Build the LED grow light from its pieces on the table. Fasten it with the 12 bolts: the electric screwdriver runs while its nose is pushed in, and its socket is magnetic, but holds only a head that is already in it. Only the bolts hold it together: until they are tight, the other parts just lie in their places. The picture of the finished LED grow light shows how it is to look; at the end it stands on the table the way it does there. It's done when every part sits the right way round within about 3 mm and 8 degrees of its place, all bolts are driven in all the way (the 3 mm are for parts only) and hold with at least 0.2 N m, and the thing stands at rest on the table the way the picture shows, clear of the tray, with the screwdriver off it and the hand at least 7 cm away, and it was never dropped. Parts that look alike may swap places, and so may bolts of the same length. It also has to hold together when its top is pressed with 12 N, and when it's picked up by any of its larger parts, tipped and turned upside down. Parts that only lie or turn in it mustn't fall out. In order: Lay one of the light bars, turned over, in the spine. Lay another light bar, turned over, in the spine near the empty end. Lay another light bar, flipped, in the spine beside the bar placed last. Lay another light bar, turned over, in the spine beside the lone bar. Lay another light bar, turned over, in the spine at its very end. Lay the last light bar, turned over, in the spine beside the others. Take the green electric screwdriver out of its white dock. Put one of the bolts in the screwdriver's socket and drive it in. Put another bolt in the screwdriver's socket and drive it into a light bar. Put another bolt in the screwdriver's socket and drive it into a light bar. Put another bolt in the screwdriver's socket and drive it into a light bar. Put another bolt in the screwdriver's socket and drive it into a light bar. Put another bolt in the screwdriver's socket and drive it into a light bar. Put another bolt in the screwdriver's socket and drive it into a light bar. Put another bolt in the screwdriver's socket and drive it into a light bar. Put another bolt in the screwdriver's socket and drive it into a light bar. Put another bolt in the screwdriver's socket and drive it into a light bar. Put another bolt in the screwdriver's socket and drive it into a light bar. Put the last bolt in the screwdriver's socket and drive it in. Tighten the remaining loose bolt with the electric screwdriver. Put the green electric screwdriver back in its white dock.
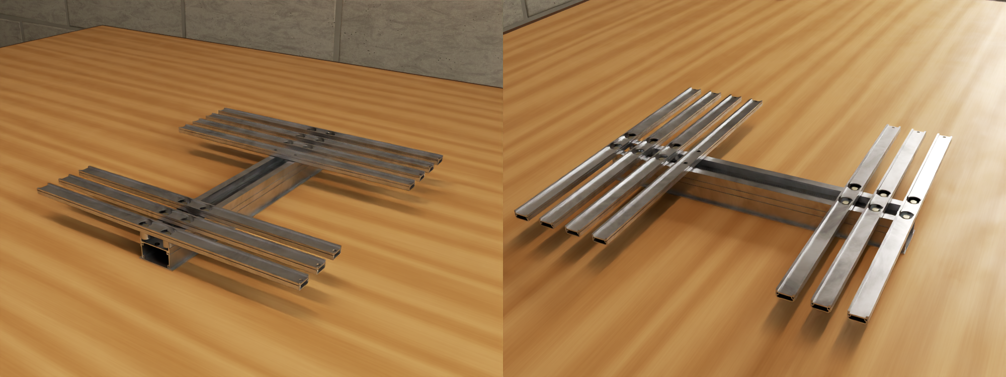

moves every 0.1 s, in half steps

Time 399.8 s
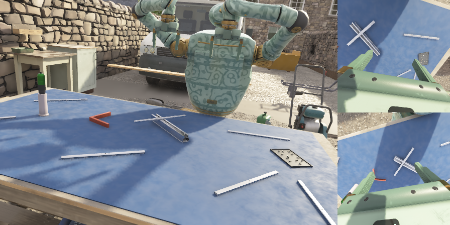C518 R497520583499600500596501473110e454475641 L566522539500600499597500474110e637476538

hold
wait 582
R496498501500504500500
R490496502497510499500
R484496502497518497500e495510521 L501498502
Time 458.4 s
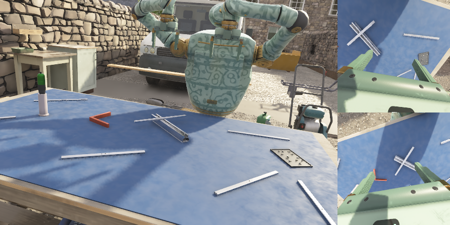C518 R496519583499600499595500468110e454476642 L566522539500600499597500474110e637476538

R478496504496524495500
R472494506496528495500e494516530
R469494508494532496500e494518534
R467496509493536492500e493524537
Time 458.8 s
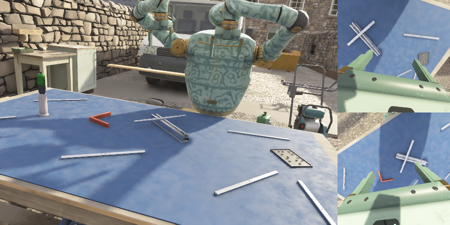C518 R489518584503600495585495448110e453479649 L566522539500600499597500474110e637476538

R462498508494542490500
R461500509495544487500e490536534
R462504508496546484500e490540536
R464506507497548482500e488546530
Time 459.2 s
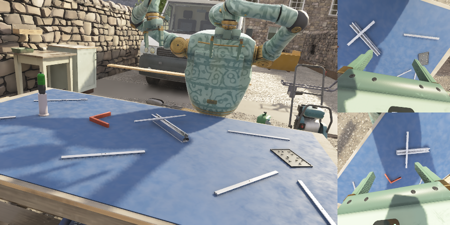C518 R481519586512599489562484423110e450488657 L566522539500600499597500474110e637476538

R466510507498548479500e486554525
R469516503500546478500
R476520499502544478500e484560508
R480522493506544476500 L500500500
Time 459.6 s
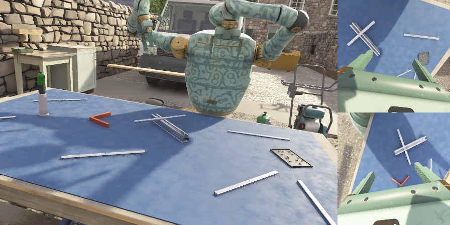C518 R474523586524595483529476407110e446501660 L566522539500600499597500474110e637476538

R486522486508542476500e485556489
R495524481510536477500e481560473
R503524475513534478500e482554464
R510520470514530482500
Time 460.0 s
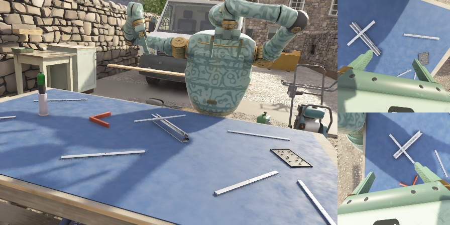C518 R473528581536592482499482402110e443512655 L566522539500600499597500474110e637476538

R515518466516528485500e486534447
R520514462517526489500e489520444
R522510463519524495500e492506441 Le500502500
R525508465522522500500e493498438
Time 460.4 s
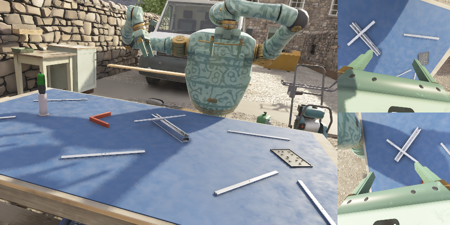C518 R477532574540591488480495402110e441518644 L566523540500600499597500474110e637475538

R525496460523526504500e496484433
R522490463519524510500e500470440
R520496473516522513500e504472449
R514494475515524516500e506464455 Le500504500
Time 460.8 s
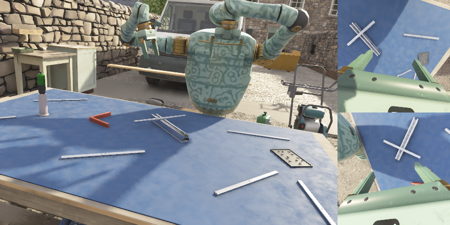C518 R482530566531595495463508408110e441513630 L566522539500600499597500474110e637475538

R510492477513524516500e507460463
R507490478511524517500e510460466
R504486483510524520500e513454472 Le501500502
R501490491508524521500e513456478
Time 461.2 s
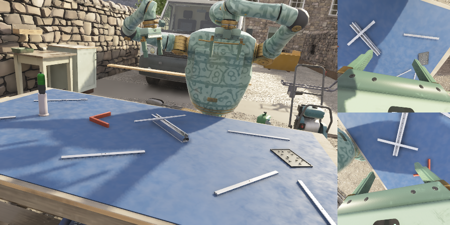C518 R483529563517599499445509417110e443504623 L566523540500600499597500474110e637475538

R496488489507524519500
R493484488504520516500e513462489
R494488496503518514500
R494488500501514513500e509472496
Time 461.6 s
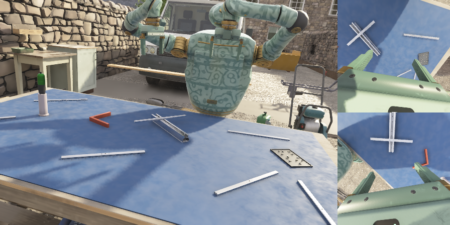C518 R482526561506600501432505427110e445497620 L566522539500600499597500474110e637476537

R495492498502510510500
R497494499501508508500
R498496501
hold
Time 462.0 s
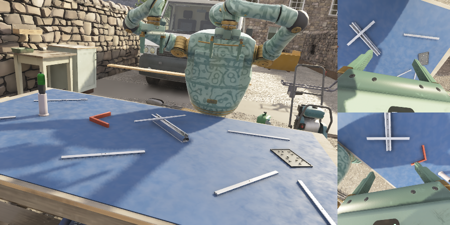C518 R481525560501600501429502430110e446494619 L566522539500600499597500474110e637476537

R500498500500502500500
hold
R500500500500500500500
R501500502
hold
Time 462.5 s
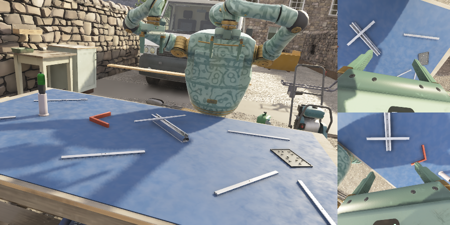C518 R481525560501600501428502430110e446494619 L566522539500600499597500474110e637476537

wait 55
L502502499500498500500
L504504494498494501500
L512516480498484505500
L520532462497472508500
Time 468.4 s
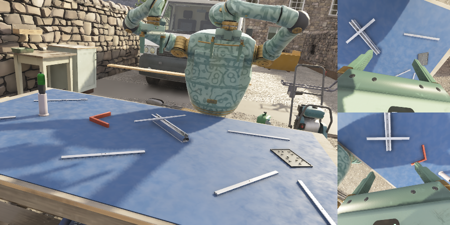C518 R481525560501600501428502430110e446494619 L567524537498600498598501479110e639477537

L530546444496458512500
L534556433495448515500
L538562427496442517460
L538562427496442519460
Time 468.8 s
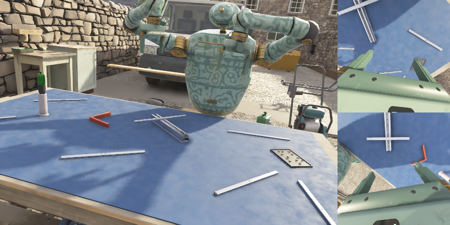C518 R481525560501600501428502430110e446494619 L574536524490599493598511516098e651487533

L538562425499440520460
L539562423499442520464
L539560423502442521500
L537560424502442523500
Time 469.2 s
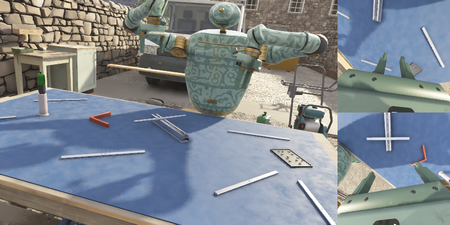C518 R481525560501600501428502430110e446494619 L582550507479597487579525556034e663500532

L537562424505442524500
L539564425506444526500
L541564424508444525500
L539564425508446527500
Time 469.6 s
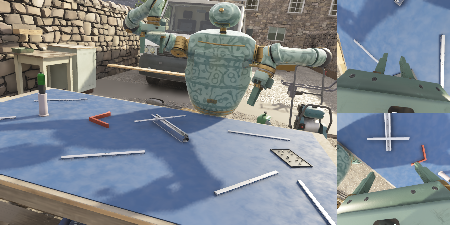C518 R481525560501600501428502430110e446494619 L590564491469593481544532584034e671513534

L536564422511444528500
L536562422511446528500
L538562421513446529500
L539560423514448531500
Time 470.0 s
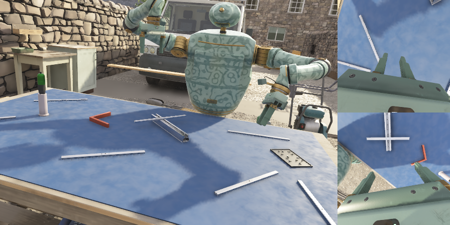C518 R481525560501600501428502430110e446494619 L597576477461589476506529596034e674525536

L539560423517448532500
L538560421517450532500
L533562425516454530500
L525564432515460528500
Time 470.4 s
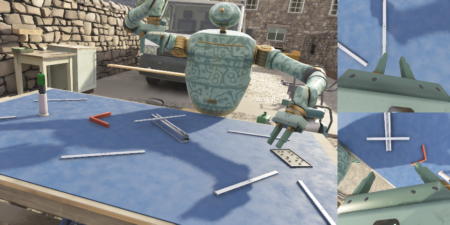C518 R481525560501600501428502430110e446494619 L606591458450581470461510592034e671535535

L515562445513470523500
L503554464507482512500
L495540481500490506500
L493522492
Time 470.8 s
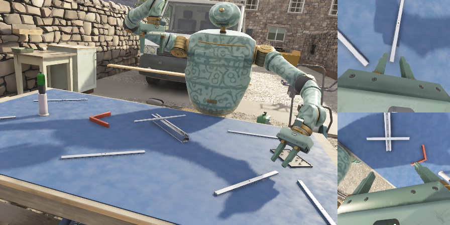C518 R481525560501600501428502430110e446494619 L608603450446578467447499585034e661543533

L495508498
L496500500500500500500
L498498501
hold
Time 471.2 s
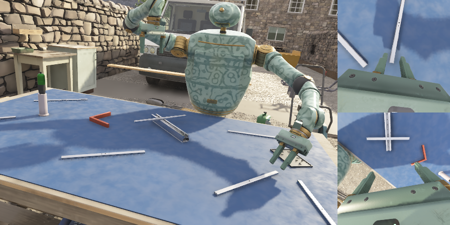C518 R481525560501600501428502430110e446494619 L607604450446577467446498584034e660544533

hold
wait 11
L500500500
L498504501
L497508499
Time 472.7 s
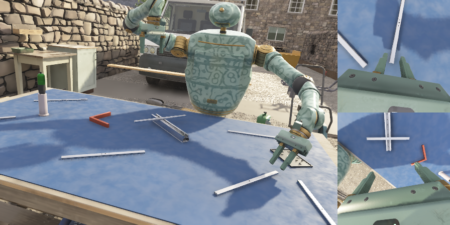C518 R481525560501600501428502430110e446494619 L607605449446577467446499584034e660544533

L497512499
L497514499
L495516498
L495516498
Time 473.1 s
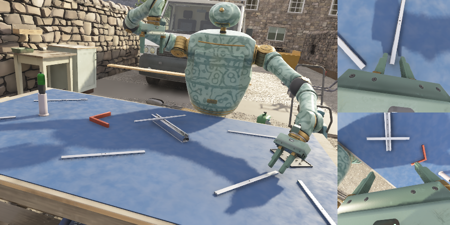C518 R481525560501600501428502430110e446494619 L606608449446577467446499584034e657546533

L495514498
L497508499
L500504500
hold
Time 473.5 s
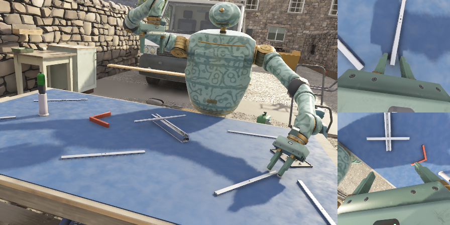C518 R481525560501600501428502430110e446494619 L606610449446577467446499584034e655547533

L498498501498500501466
hold
L500498500500500500500
hold
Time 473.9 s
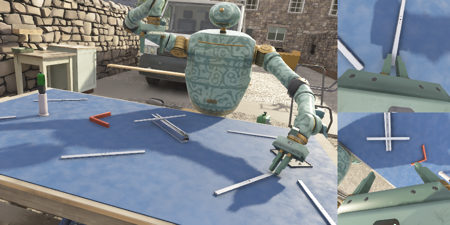C518 R481525560501600501428502430110e446494619 L605610448446577467446499584014e655547533

hold
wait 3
L501496502
R502502499 L501492502
R503506497499496496500 L500478500
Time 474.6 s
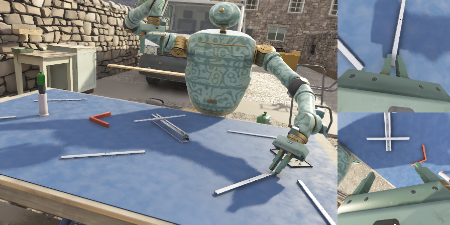C518 R481525560501600501428502430110e446494619 L605609449446577467446499584014e655547533

R505510492496494495500 L502456499
R506516489495492491500 L498438505503498503500
R508520486494490490500 L492426512507496508500
R508524486494488490460 L481426522515490518500
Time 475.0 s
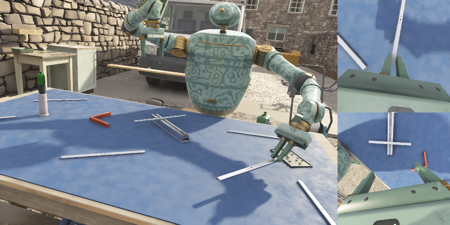C518 R483529557508600498434504425107e445497618 L604596450444576468444494583014e661541533

R509524486491488488460 L468436538527480532500
R509524484491488488460 L456446553538474543500
R509522484491488488464 L451454562546474547500
R509524484492488490500 L449458563552476546500e529508514
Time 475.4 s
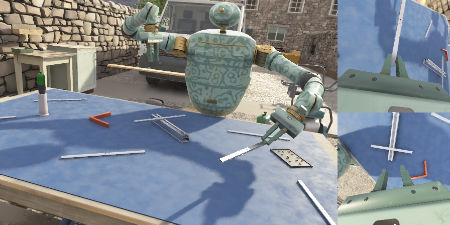C518 R484534554515599494440504420034e444502619 L596586459430567475438460567014e669540536

R511524483492488490500e497512503 L449458563556478545500
R510524481491488488500 L450458564558480544500
R509520484491488488500 L451454566560482543500
R509524486492488490500 L451460566563484540500
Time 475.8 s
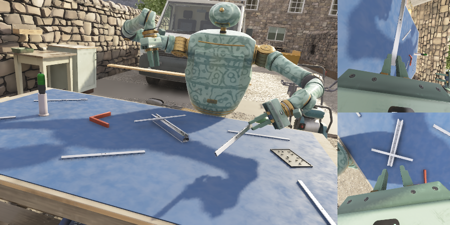C518 R486539550524597490448504415034e443505619 L586577472414550488449420532014e673542539

R509522484490490491500 L449458563566488537500
R508522482489490489500 L452456564565492535500
R509522484489488489500 L452454566566496532500
R509522484490488491500 L452456564567498530500
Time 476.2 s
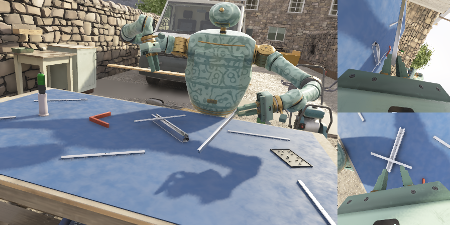C518 R488545546533593485457501410034e443509619 L574566487404527502473406478014e674546541

R509522484490490491500 L454456563569502529500
R509522484487490490500 L455458562568506527500
R509522486487490490500 L455456562567508523500
R509522484490490491500 L455456562568512521500
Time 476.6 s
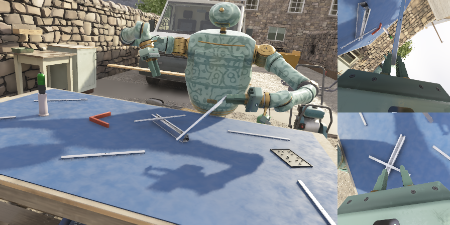C518 R490550542541589481464496407034e442512620 L564557500401504515487426434014e672550541

R507522484490490491500 L456458564570516520500
R508522486488490492500 L455458562569520518500
R506518487489492494500 L456456564566524515500
R505514490492494495500 L461458560563524512500
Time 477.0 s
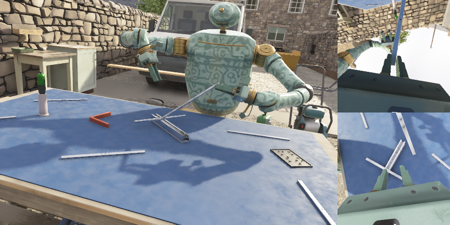C518 R491555539547585477470491405034e442515620 L555549513405482526481465408014e666555541

R504508494494496496500 L466464552556524511500
L474472542542520508500
L484484525526512505500
L494492511511506502500
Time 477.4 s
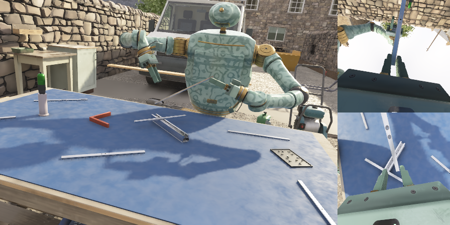C518 R492556538548584476471490405034e442516620 L550544520410470531471489405014e661558541

R502500499 L500496504
R500500500
hold
hold
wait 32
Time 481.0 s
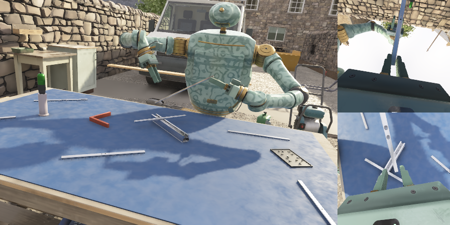C518 R492556538548584476471490405034e442516620 L550544520410469532470491405014e661558541

R501502502501500502500
R500506500502500506500
R499520498505502518500
R499538496510504531500
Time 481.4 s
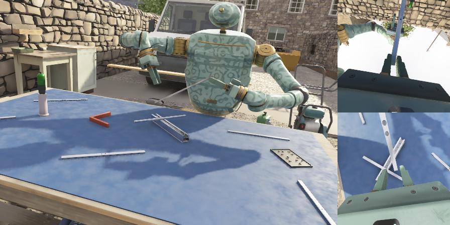C518 R492559538540589478471490405034e442516618 L550544520410469532470491405014e661558541

R500550496512504536500
R502556493512504536500
R505554492507504529500
R512546491504502516500e510500466
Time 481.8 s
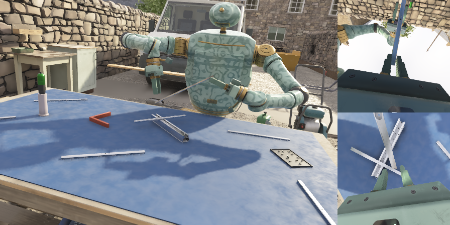C518 R492569536520597484471490405034e445515608 L550544520410469532470491405014e661558540

R514538492 Le500500496
R512532493
R507520497
R504514500
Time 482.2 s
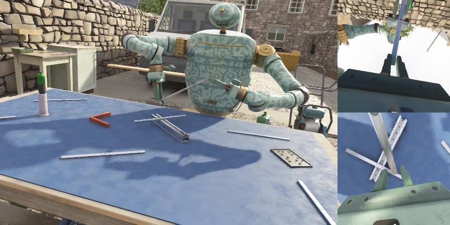C518 R495577535518597485471490405034e447516604 L550544520410469532470491405014e661558540

hold
hold
R501498502500500500466
hold
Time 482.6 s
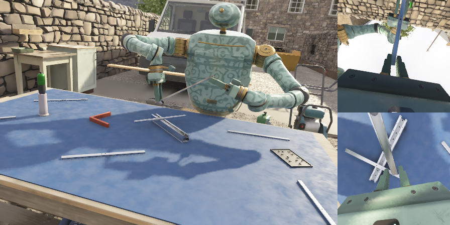C518 R495577534518597485471490405025e447516604 L550544520410469532470491405014e661558540

hold
hold
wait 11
L501498502500500500524
hold
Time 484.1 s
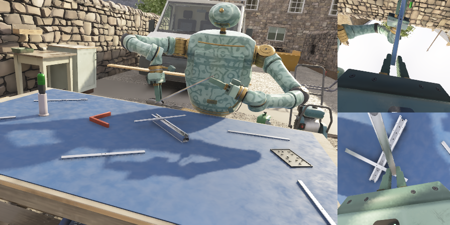C518 R495577534518597485471491405014e447516604 L550544520410469532470491405016e661558540

hold
hold
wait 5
R499496503 L502502499
R497490503 L507506497
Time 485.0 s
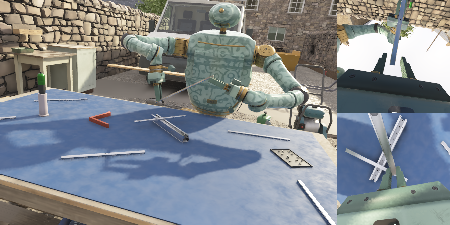C518 R495577535518597485471491405014e447516604 L550545520410469532470491405038e662558540

R496482506 L521518494
R492474507500502500500 L536528488
R496476512504512499500 L547534484499500496500
R505488518507522495500 L549536483496500491500
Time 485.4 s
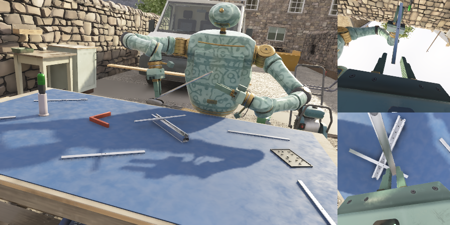C518 R493573536518597485467491406014e446515606 L557550518410470532470491405038e665559542

R518502525514538492500 L547532488491500476500
R527510532519552488500 L544522492486502458500
R532514537522560489500 L547516493480502443500
R532516539524564489500 L549518494477500434500
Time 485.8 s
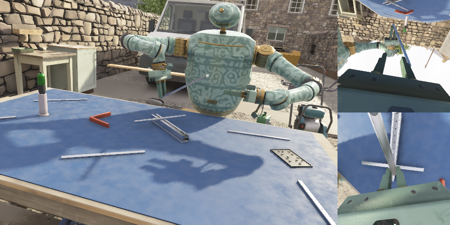C518 R498574542520598491436506423014e446516606 L567555515406499534467491406038e675546541

R533518541526566490500 L555518494473500431500
R532516539524566491500 L559518492475502430500
R533518541525566492500 L563516491474502428500
R533518541526566494500 L563514491474500428500
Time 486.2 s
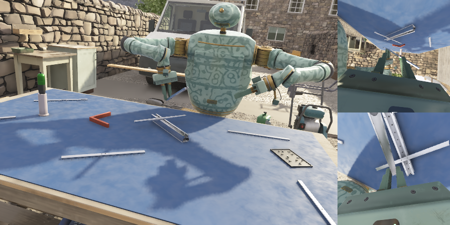C518 R506579552524597499407523472014e446520606 L581559513423557527462492408038e682526540

R533516541526566496500 L563512491474500428500
R533516541527566498500 L565512490474502428500
R533516541530568499500 L567510489474502427500
R532514539528566500500 L567508489476500428500
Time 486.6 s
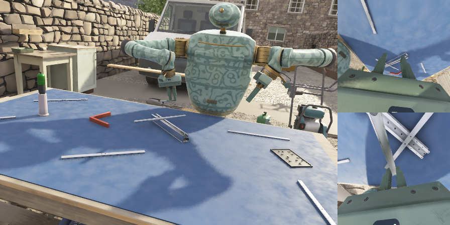C518 R514582561526596507406524525014e446524605 L594562511462592513459496409038e680511539

R535516540529566502500 L563504491478500433500e461432487
R535516540529564504500 L553500492480502443500
R532520539527562504500 L536498494487502460500
R529524536526558505500 L521500498493502477500
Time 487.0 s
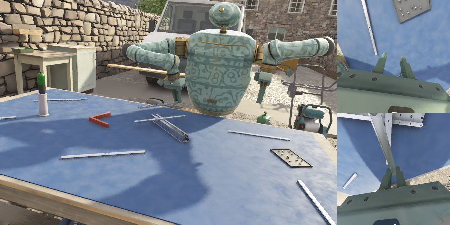C518 R521587569529595514428511569014e448529603 L604562509496600501458499409038e673500537

R524534529524546506500 L509502501498502488500
R519544521517532504500
R509550512508518503500e503524497
R502548506 L499498503500500500500
